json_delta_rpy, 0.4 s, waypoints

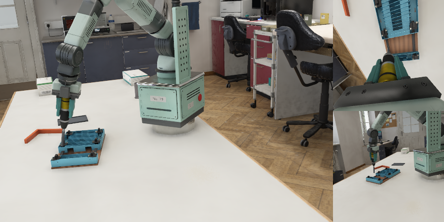R 204 457 951, 24 5 -97, -83 -52 -23, 34. Camera -783 1411 1347, 48 -83 -30, -87 -48 -6

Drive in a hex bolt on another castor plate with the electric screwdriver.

{"arm": {"position": {"x": -0.2, "y": 49.6, "z": 3.0}, "rotation": {"roll": -2.4, "pitch": 12.4, "yaw": 0.7}, "grip": 0.00}}
